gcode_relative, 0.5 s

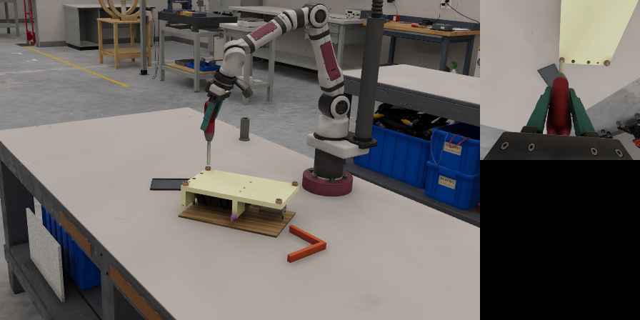R 402 -137 241, 17 -30 -94, 87 50 0, 33. Camera 1306 1280 699, -56 -77 -32, -81 58 4

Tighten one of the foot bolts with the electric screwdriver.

G91 G1 X-0.2 Y1.1 Z-2.7 A0.0 B0.0 C0.0 S0.1
